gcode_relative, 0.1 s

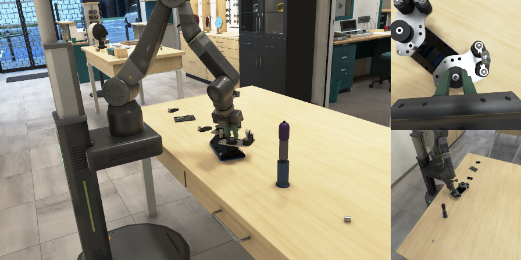R 420 -255 101, 32 19 -93, 51 -86 0, 23. Base. Camera -254 -1373 619, 39 85 -35, 90 -44 -7

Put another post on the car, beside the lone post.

G91 G1 X0.0 Y0.4 Z3.1
